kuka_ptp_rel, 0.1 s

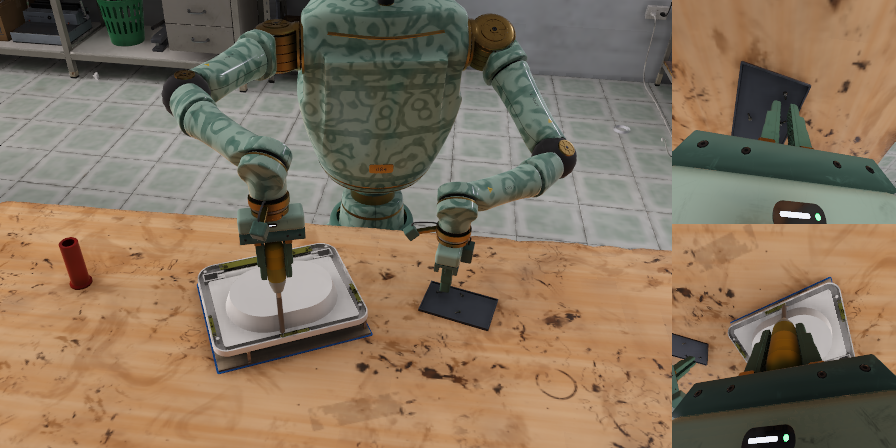R joints 102 37 -94 76 120 -98 64, 613 -241 198, 12 3 -99, 9 -100 -2, 33. L joints 64 25 -71 93 96 -115 169, 485 106 35, 0 0 -100, -94 35 0, 11. Torso joints 284. Base. Camera 1461 -178 937, -80 4 -60, 5 100 0

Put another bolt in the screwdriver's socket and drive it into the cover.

R: PTP_REL {A1 0.00, A2 -0.85, A3 -0.07, A4 -1.71, A5 1.07, A6 -0.87, A7 -0.50}
R: GRIP(0.0)
